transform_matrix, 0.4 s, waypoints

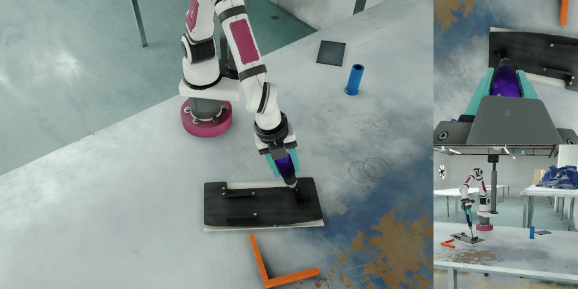R 293 276 170, -7 27 -96, 23 -93 -28, 37. Camera 812 264 857, -63 -18 -76, -21 98 -6
matrix: 0.971 0.228 -0.074 0.293 0.239 -0.933 0.270 0.276 -0.007 -0.280 -0.960 0.170; gripper: 0.037

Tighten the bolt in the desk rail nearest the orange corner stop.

matrix: 0.970 0.225 -0.092 0.298 0.243 -0.896 0.372 0.257 0.002 -0.383 -0.924 0.164; gripper: 0.000
